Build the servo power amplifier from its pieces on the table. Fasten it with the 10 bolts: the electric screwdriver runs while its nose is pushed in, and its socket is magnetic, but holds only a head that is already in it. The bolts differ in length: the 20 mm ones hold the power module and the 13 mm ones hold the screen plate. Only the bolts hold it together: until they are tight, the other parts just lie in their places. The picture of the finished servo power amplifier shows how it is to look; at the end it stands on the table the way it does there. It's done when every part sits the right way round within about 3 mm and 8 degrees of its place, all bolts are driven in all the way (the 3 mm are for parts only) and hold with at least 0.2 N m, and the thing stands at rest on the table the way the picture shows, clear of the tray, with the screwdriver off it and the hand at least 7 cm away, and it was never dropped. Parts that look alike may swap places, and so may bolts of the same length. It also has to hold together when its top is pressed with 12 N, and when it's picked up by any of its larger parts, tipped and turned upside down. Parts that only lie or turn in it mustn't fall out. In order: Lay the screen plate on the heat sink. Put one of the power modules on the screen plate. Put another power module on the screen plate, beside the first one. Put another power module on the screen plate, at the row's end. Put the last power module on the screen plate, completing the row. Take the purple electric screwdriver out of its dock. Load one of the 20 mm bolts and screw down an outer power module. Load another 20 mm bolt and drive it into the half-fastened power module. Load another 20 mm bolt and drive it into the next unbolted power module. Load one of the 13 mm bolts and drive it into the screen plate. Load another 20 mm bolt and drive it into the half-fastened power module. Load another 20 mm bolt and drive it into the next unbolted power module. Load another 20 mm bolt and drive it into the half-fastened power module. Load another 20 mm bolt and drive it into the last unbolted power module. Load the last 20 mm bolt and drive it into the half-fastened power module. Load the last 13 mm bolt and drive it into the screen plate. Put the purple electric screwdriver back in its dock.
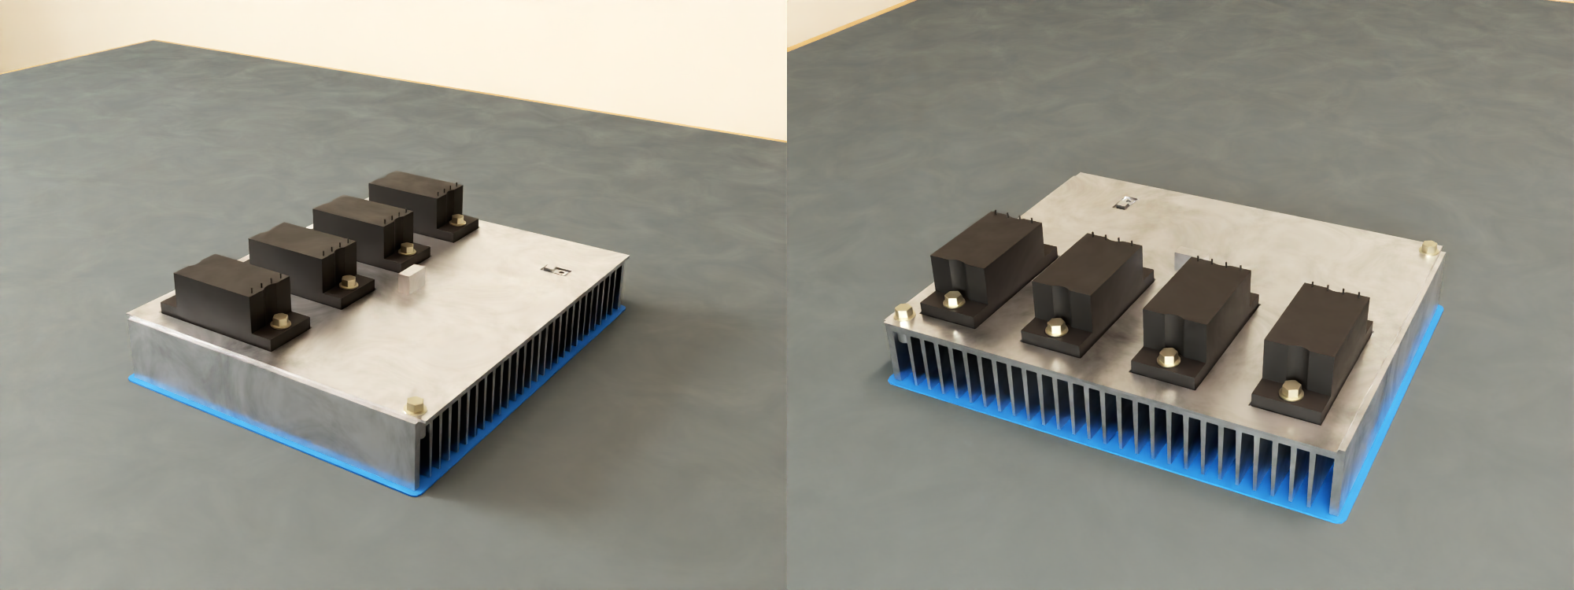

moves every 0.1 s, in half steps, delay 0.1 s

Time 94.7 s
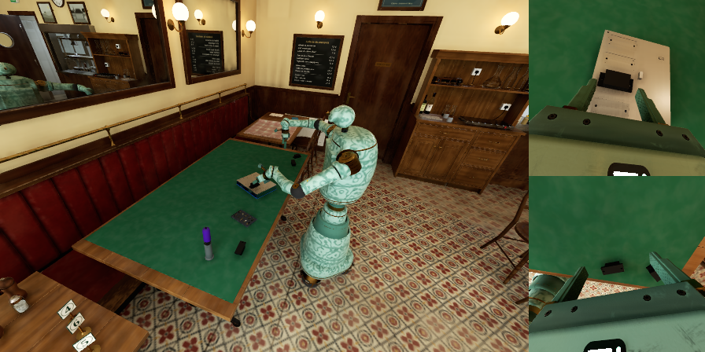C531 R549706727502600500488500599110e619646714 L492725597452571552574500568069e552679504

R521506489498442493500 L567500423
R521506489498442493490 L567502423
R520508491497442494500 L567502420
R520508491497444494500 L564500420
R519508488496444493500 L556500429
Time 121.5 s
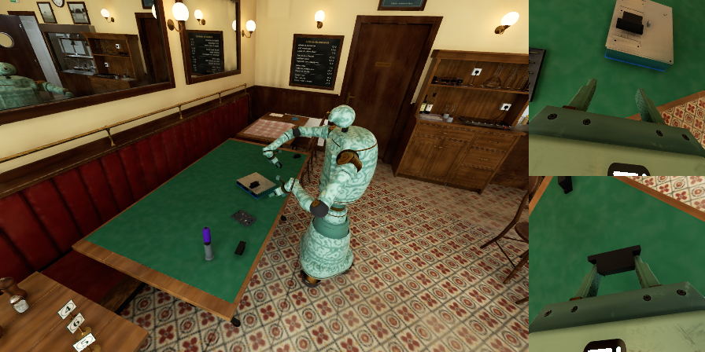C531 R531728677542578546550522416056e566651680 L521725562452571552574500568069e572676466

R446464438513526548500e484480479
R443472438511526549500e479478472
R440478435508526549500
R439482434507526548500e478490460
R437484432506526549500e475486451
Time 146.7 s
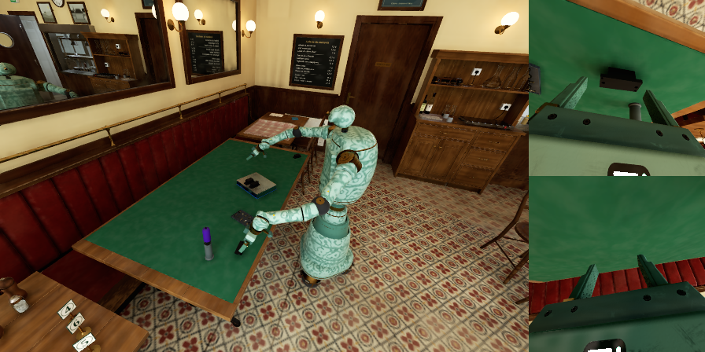C531 R467725697432571515479500402070e569654683 L478737458456589510473498404100e572668461

L493518493516500529500
L491518495515500525500
L489516497511500521500
L487516499508500515500
L486518503505500510500
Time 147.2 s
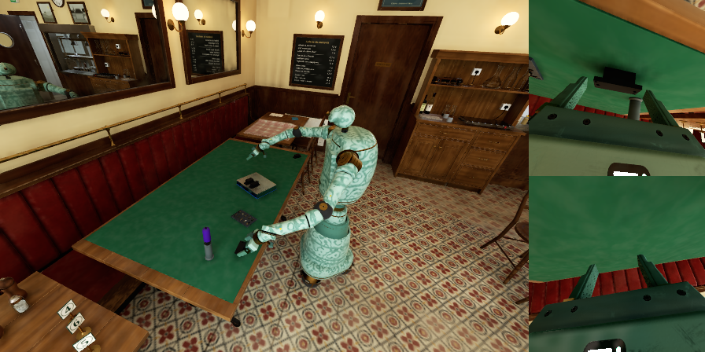C531 R467725697432571515479500402070e569654683 L475742456436574522472504404100e576676462

L486516506
L490508505
L494504503
hold
hold
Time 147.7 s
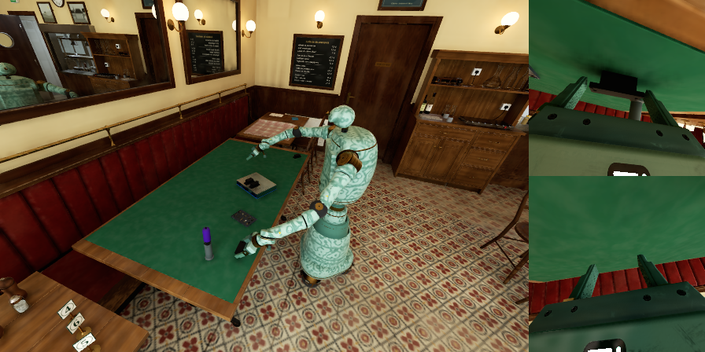C531 R467725697432571515479500402070e569654683 L472745457433570524472505404100e572678468

hold
L501498499500500500460
L501498499500500500460
L500498500500500500460
L500498500500500500490
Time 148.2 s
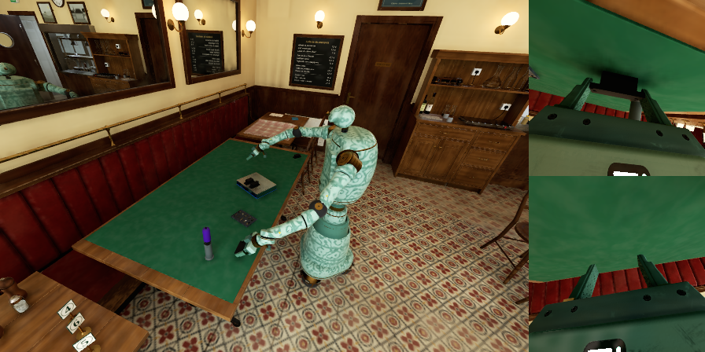C531 R467725697432571515479500402070e569654683 L472746457433571523472505404083e572678468

L500498500500500500490
L500498500500500500490
hold
hold
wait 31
L503494500
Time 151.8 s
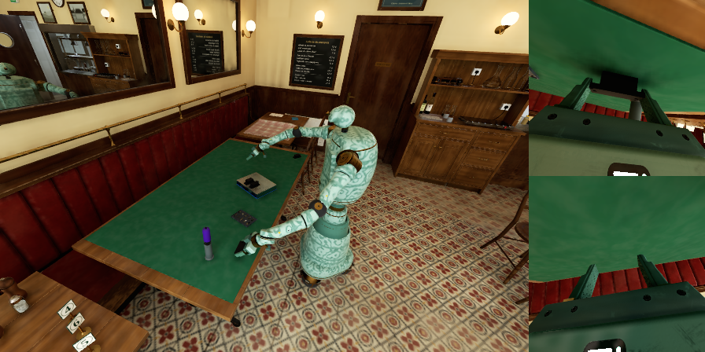C531 R467725697432571515479500402070e569654683 L472745457433571523472505404084e571678468

L503486500
L504474501499500499500
L506464508494502497500e522474463
L515458525486506492500
L524456542478508485500
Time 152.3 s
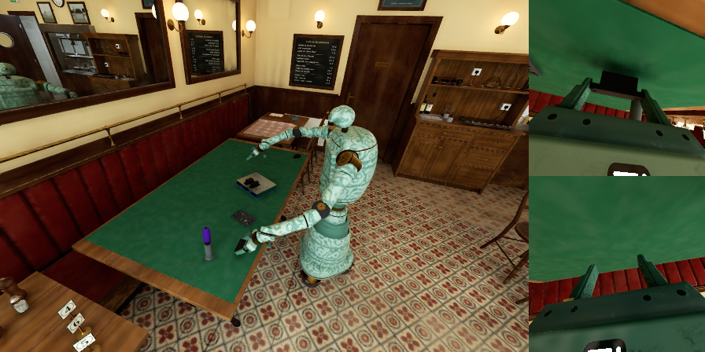C531 R467725697432571515479500402070e569654683 L472741458434572522472503404084e575675463

L539464561470512477500
L549476576461516471500
L549484582458518469500
L546490582457518467500
L546492585457518464500
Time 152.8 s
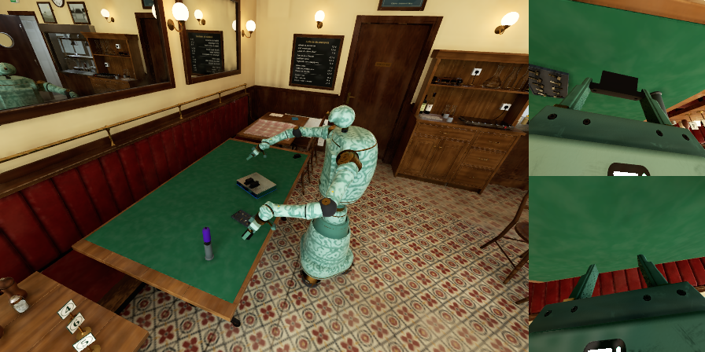C531 R467725698432571515479500402070e569654683 L483733475453588504459482411084e577665455

L551492589459520462500
L552494593461520460500
L552496593462520459500
L549498591463520457500
L549498588465520456500
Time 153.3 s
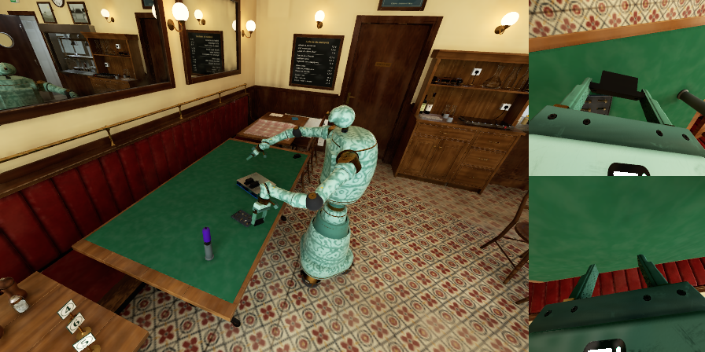C531 R467725697432571515479500402070e569654683 L497732499483595475435470430084e562667469

L551502589466520454500
L551508589469520454500
L549512588472518454500
L543516582475516454500
L536524567479514461500
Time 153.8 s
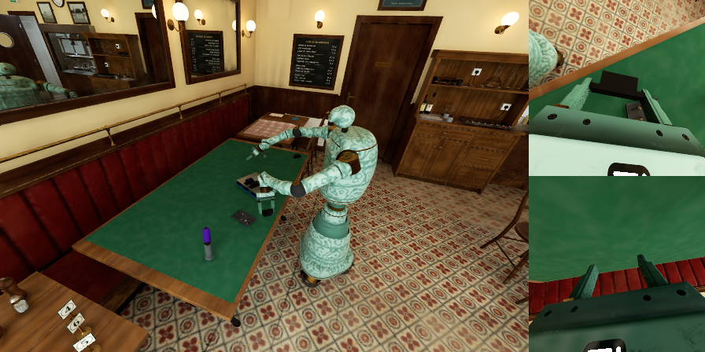C531 R467725697432571515479500402070e569654683 L511734522514584447414484451084e548668498

L527530550485510472500
L518532531491506483500e509514578
L509530517497504492500
L503522508500502497500
L503514503
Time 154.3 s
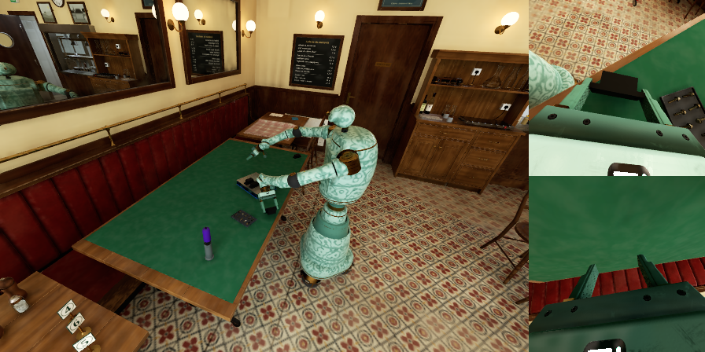C531 R467725697432571515479500402070e569654683 L517742534529571435409500459084e548672524

L500506500
hold
hold
hold
hold
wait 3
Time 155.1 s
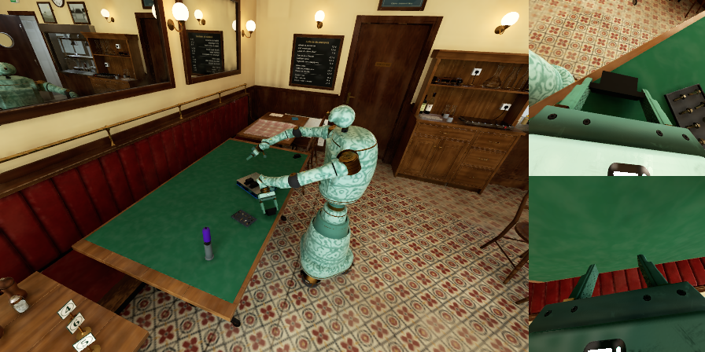C531 R467725698432571515479500402070e569654683 L517744534529571436409500460084e549674526

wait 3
L503502500
L501504501
L501508501
L501512499
L503512497
L503508500
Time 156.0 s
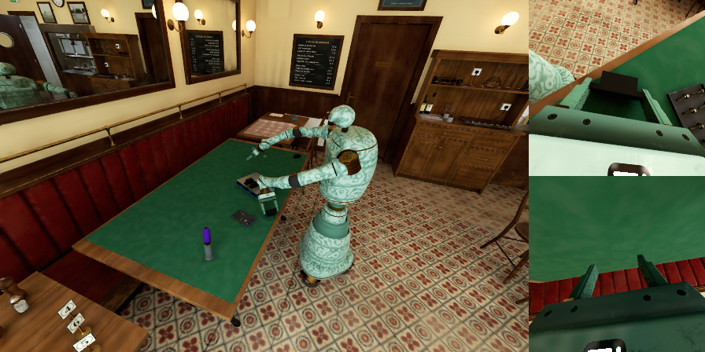C531 R467725698432571515479500402070e569654683 L517746534529571435409500460084e550675527

L503504500500500500514
hold
hold
hold
L500498500501500501500
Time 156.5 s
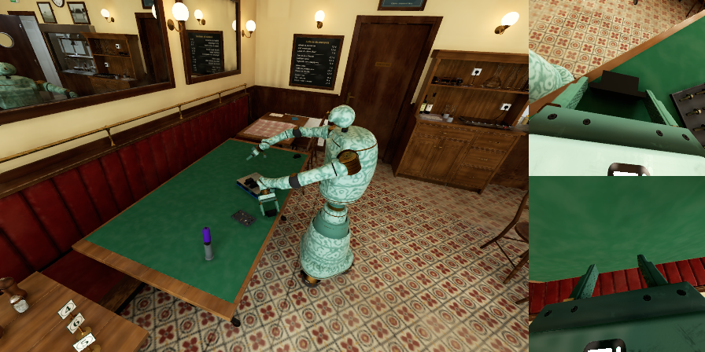C531 R467725697432571515479500402070e569654683 L518747534529571435409501459098e551676528

L500498500504500504500
L501500499511500505500
L503500497520500508500
L504500496526500511500
L503500494529500513500
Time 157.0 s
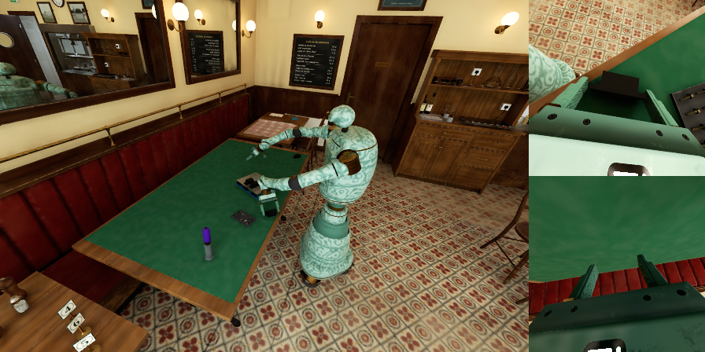C531 R467725698432571515479500402070e569654683 L518747534526577442408500460098e549675519

L501502496532500513500
L503500497529500510500
L501500499521498509500
L499500499516498507500
L500500497510500504500
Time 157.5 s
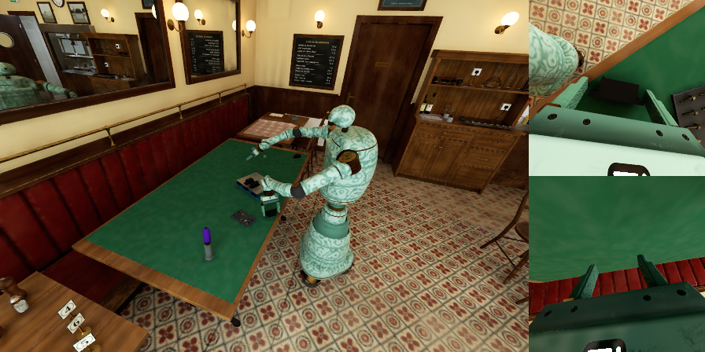C531 R467725697432571515479500402070e569654683 L518748533516592463408500460098e551674500

hold
hold
hold
hold
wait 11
L501500501503500503500
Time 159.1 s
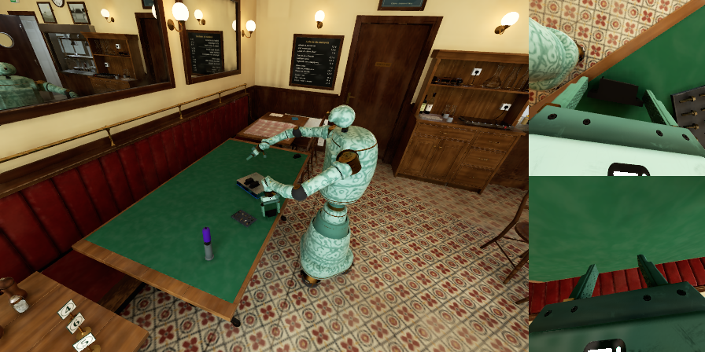C531 R467725697432571515479500402070e569654683 L518748533514593467408500460098e552674497

L503500500507500504500
L503500497516500507500
L503500497526500511500
L503502497536500515500
L503502497543500519500
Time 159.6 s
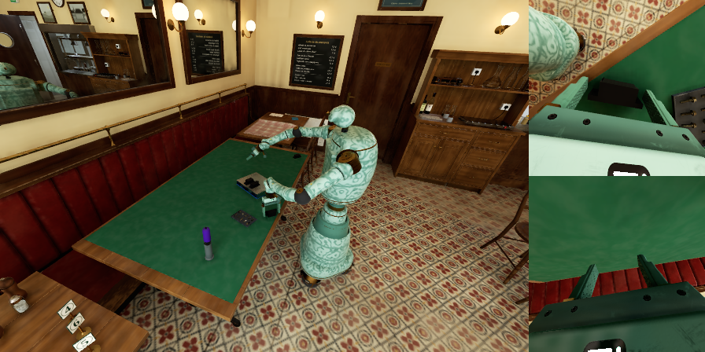C531 R467725697432571515479500402070e569654683 L518748533508598482408500460098e555675489

L501500499546500521500
L500498500547500520500
L500498500547500520500
L501496501547500520500
L503496500547500520500
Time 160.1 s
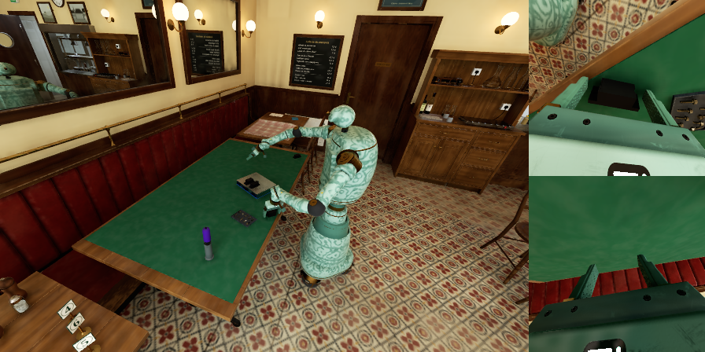C531 R467725697432571515479500402070e569654683 L518748533489596524408500460098e570677469

L503496500549500521500
L500496500544500520500
L500496500539498517500
L500498500530498515500
L499498499522500512500
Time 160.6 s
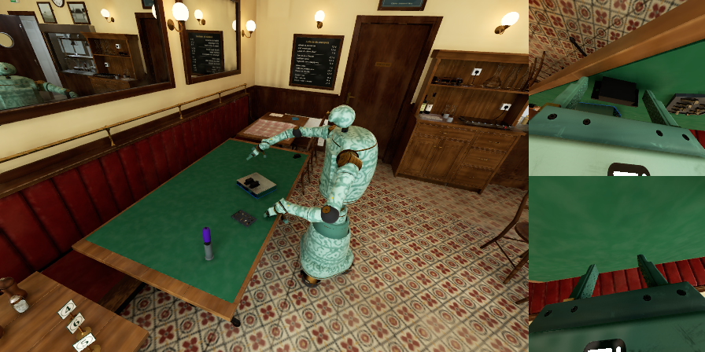C531 R467725697432571515479500402070e569654683 L518747533474577559409500459098e584678459

L500498500513500507460
L501500499504500501460
L500500500503500500460
L500500500500500500460
L501500501500500500460
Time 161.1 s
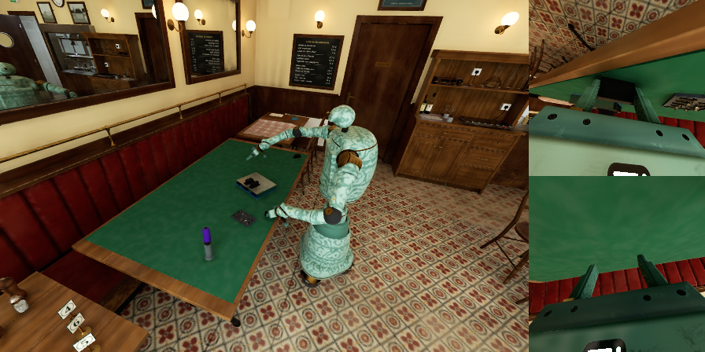C531 R467725697432571515479500402070e569654683 L518747533471570565409500459056e587679458

L503500500500500500490
L501500501500500500490
L500500500500500500490
hold
hold
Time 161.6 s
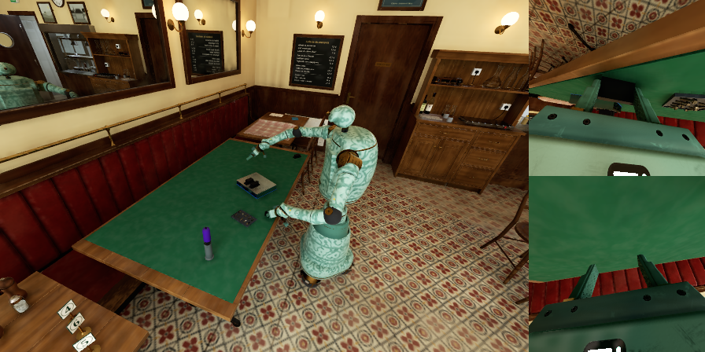C531 R467725697432571515479500402070e569654683 L518747533471570565409500459056e587679458

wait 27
L500498500
L500494500
L500486500
L501476501
L500464503
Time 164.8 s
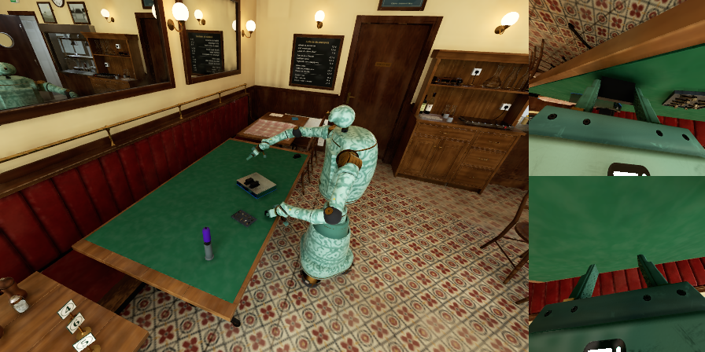C531 R467725697432571515479500402070e569654683 L518745533471570565409500459056e587679457

L496452502
L490442502
L480434501
L473434499
L470444499
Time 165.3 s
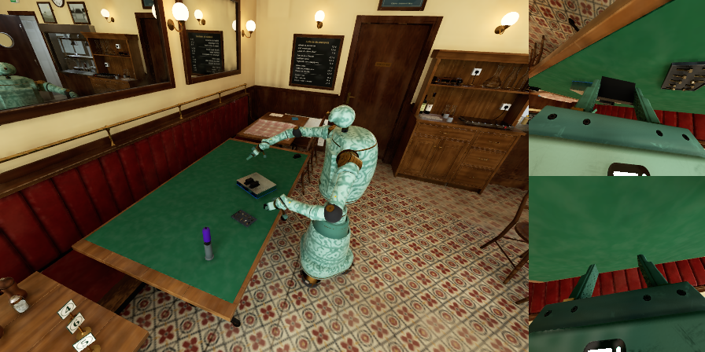C531 R467725697432571515479500402070e569654683 L514730534471570565409500459056e586673454

L470456502
L475472504
L484486502
L494494500
hold
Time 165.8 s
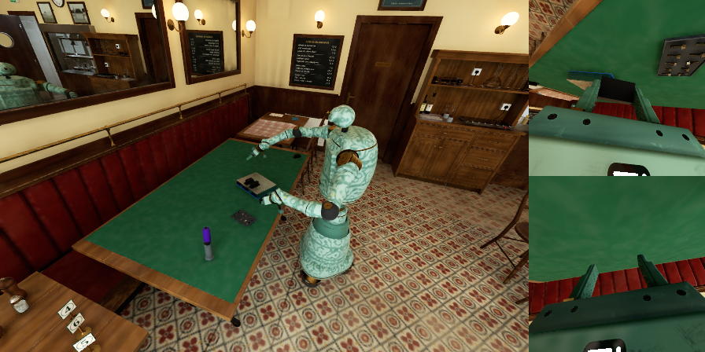C531 R467725697432571515479500402070e569654683 L508722534471570565409500459056e581670455

hold
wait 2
B501499498
B504495492
B507491484
B510486476
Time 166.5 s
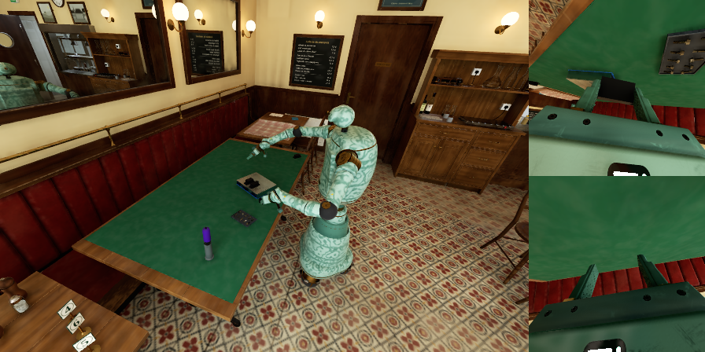C531 R468725702432571516477501403070e570654685 L507722537472570566408500461056e579670457

B513482469
L500498503 B516478463
B519475457
B521472452
B522469449
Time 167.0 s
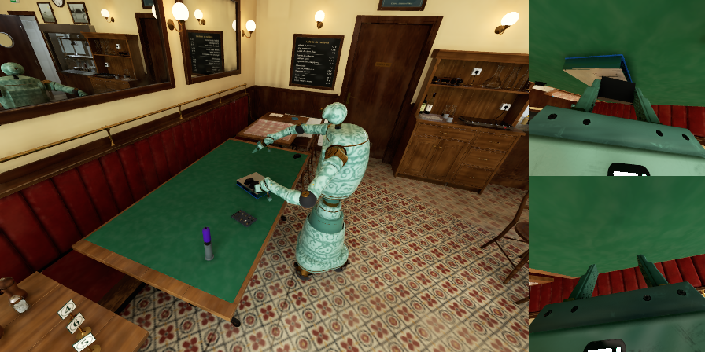C531 R480725737435571526464501407070e578654704 L496722569481570569403500474056e559670477

B522468447
B523468446
B523468446
B522469448
B521470450
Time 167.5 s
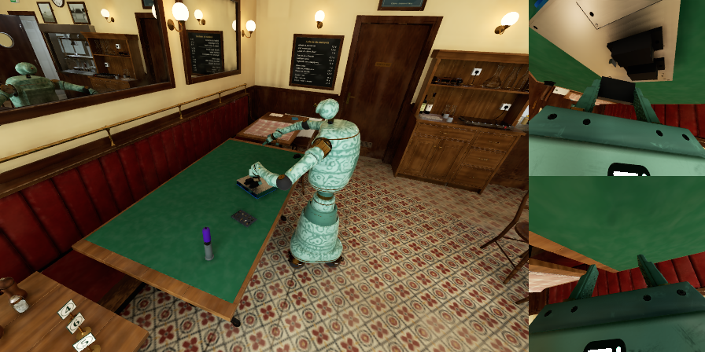C531 R507725785441571538446500416070e596654733 L488722618496570571400500494056e531670515

B520472454
B518476459
B515480466
B512484473
B509488480
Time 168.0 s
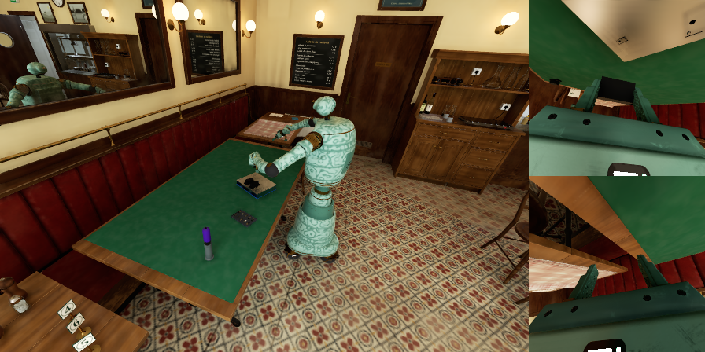C531 R533725818448571547434500425070e615654754 L489722656507571571400500510056e515670549

B505492487
hold
hold
hold
hold
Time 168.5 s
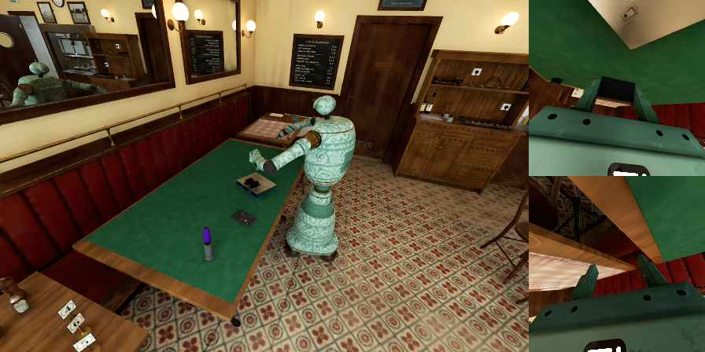C531 R540725824449571548431500427070e620654758 L490722663509570571401500513056e512670558

hold
hold
hold
hold
hold
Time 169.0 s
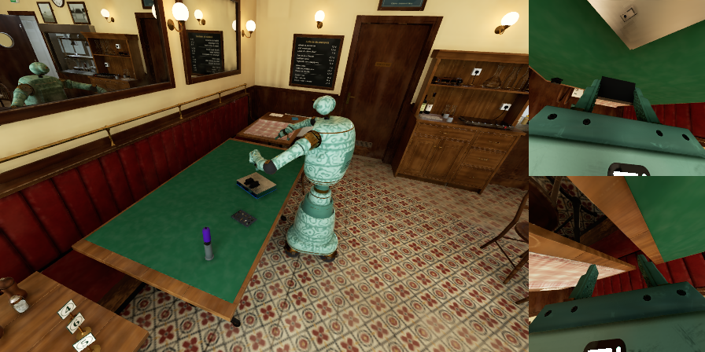C531 R540725824449571548431500427070e620654758 L490722663509570570401500513056e512670558

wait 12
L501498499
L503496491494498497500
L504494482488496492500
L503490467480494486500
L506488453470492482500
L510486440463488478500
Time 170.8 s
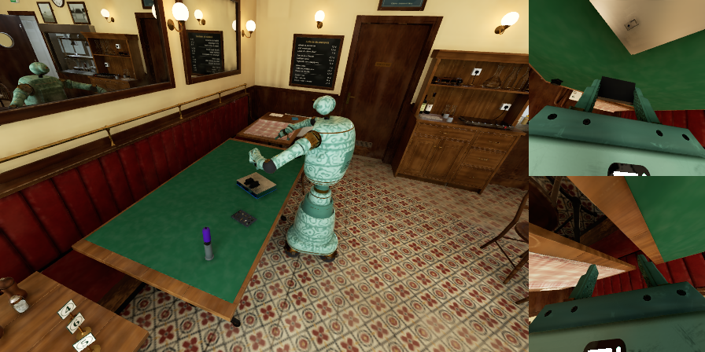C531 R540725824449571548431500427070e620654758 L491721659511576564401506509056e511668557

L511484430457486476500
L512486423454486476500
L509488421453484477500
L509488421453482477500
L509490421451482479500
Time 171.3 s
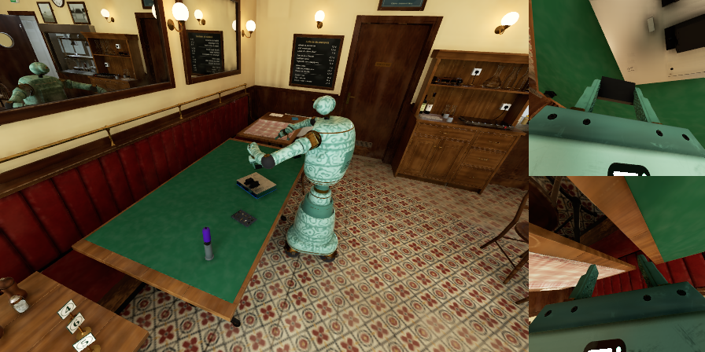C531 R540725824449571548431500427070e620654758 L493718640522592533404527489056e508658555

L508494422449484482500
L508496422449484485500
L508496422450482486500
L508496422449482487500
L508498422447484489500
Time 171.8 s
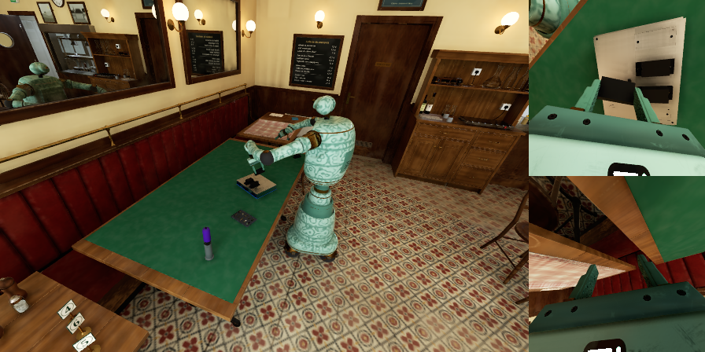C531 R540725824449571548431500427070e620654758 L495716618535594495414530459056e506653556

L508502425447484492500
L506508426447484494500
L508514430450488494500
L507522446459490497500
L503526462469492498500
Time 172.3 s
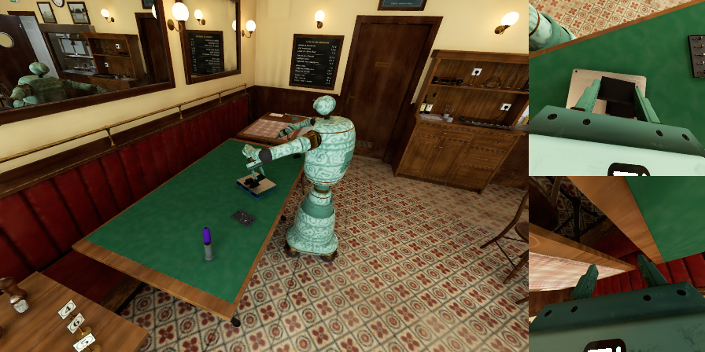C531 R540725824449571548431500427070e620654758 L497718598545579459423511437056e504651560

L504528476480496498500
L503530489490498499500
L500530494
L499526499
L501518499
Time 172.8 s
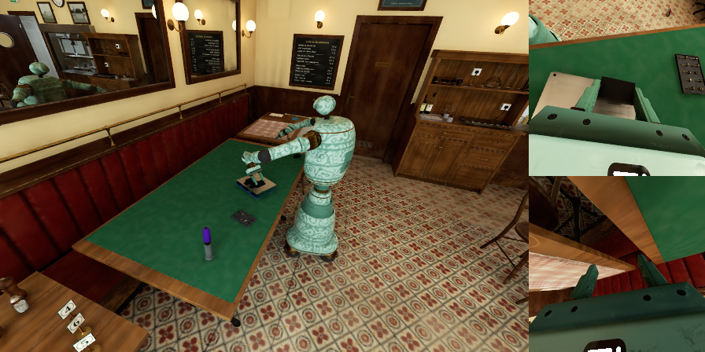C531 R540725824449571548431500427070e620654758 L497726592548571448426501433056e503655565

L503512500
hold
L500502500
hold
hold
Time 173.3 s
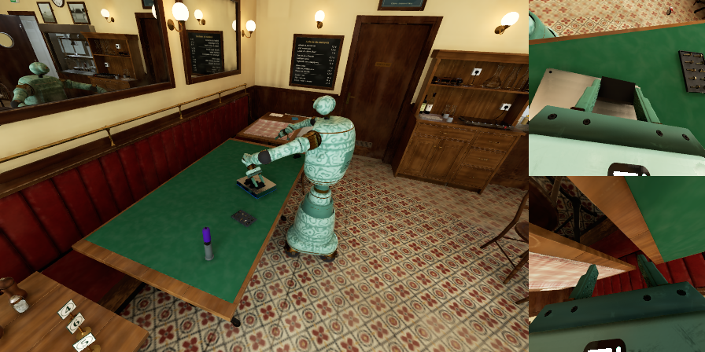C531 R540725824449571548431500427070e620654758 L497729592548571448426501433056e503657565

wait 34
L501502499
L501506499499500501500
L500510500
L501510501
L503510500
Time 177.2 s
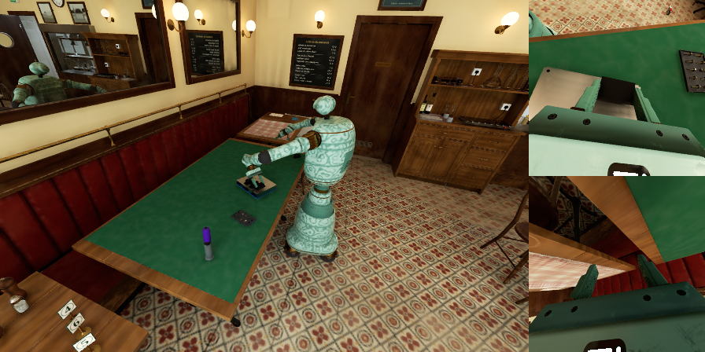C531 R540725824449571548431500427070e620654758 L497731592547571448426500433056e503658566

L501510499
L500512497
L501512499
L503510500
L501506499
